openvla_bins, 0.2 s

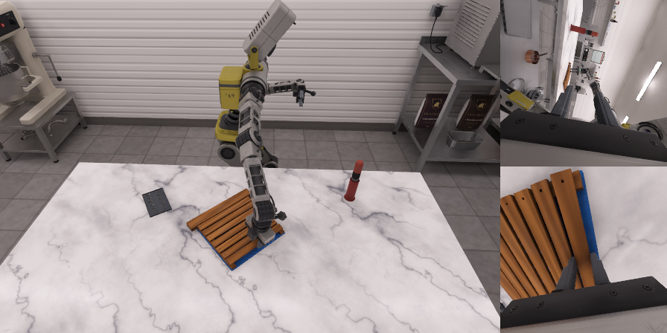R 25 283 1131, -10 66 75, 62 63 -47, 26. L 296 -379 1731, -8 65 -76, -1 -76 -65, 40. Base. Camera 987, -1 -76 -65

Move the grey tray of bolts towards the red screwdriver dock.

128 130 129 128 128 128 49 128 128 128 128 128 128 93 128 128 128
